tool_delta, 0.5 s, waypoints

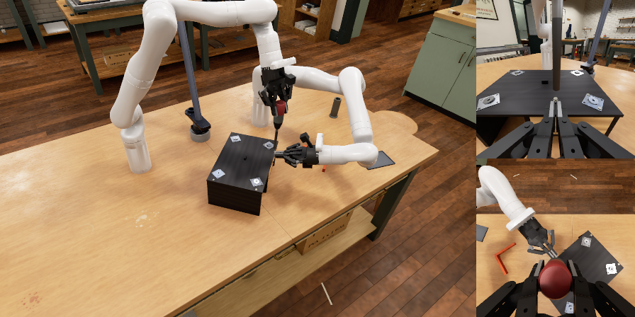R 155 558 897, 23 91 -34, -84 1 -55, 35. L 182 761 887, -93 24 27, 28 0 96, 2. Camera 932, 1 66 75, 100 -2 0

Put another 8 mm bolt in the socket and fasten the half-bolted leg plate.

R494501515500500500491 L488500504500500500498
